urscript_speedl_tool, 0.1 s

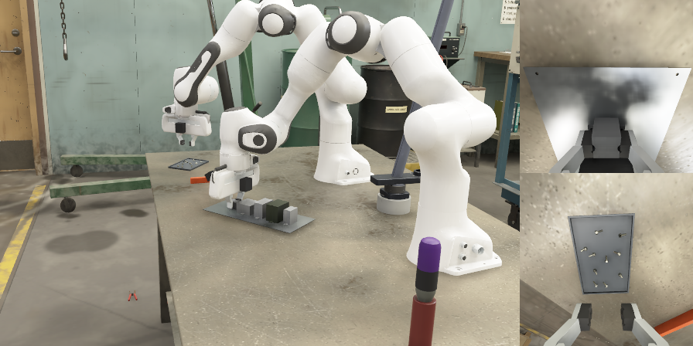R -270 490 2137, 1 100 0, 90 -1 -44, 30. L -67 558 1638, 0 100 -1, 58 0 82, 24. Camera 1346, 0 27 96, 100 -1 0

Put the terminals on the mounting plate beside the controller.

speedl(in_tool([-0.001, 0.000, 0.000, 0.00, 0.00, 0.00]), a=5) # right
rq_move(158) # right
speedl(in_tool([0.000, 0.001, 0.007, 0.00, 0.00, 0.00]), a=5) # left
rq_move(255) # left
